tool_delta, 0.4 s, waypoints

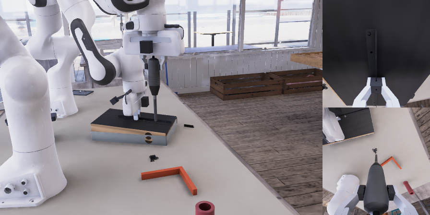R -30 163 934, 0 100 0, 89 0 -45, 38. L -116 410 1158, 3 100 -1, 24 0 97, 0. Camera 486, -1 31 95, 100 4 0

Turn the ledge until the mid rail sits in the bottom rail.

R500500499500500500462 L500501498502500501500
